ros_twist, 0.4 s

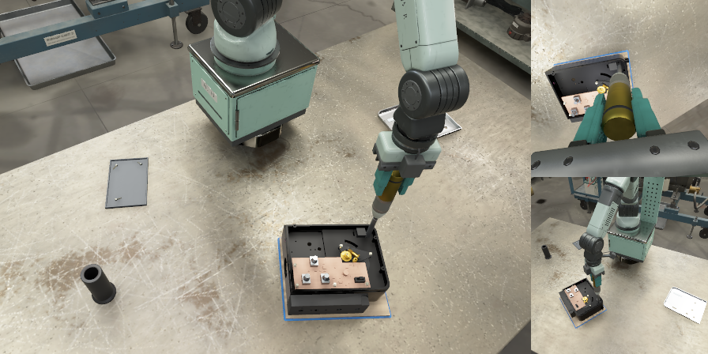R 465 -7 240, 6 1 -100, 52 85 4, 33. Camera 662 -489 829, -46 40 -80, 57 82 8

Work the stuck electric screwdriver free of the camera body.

twist: {linear: {x: -0.001, y: 0.000, z: 0.001}, angular: {x: 0.00, y: 0.00, z: 0.00}}
gripper: {position: 0.000}
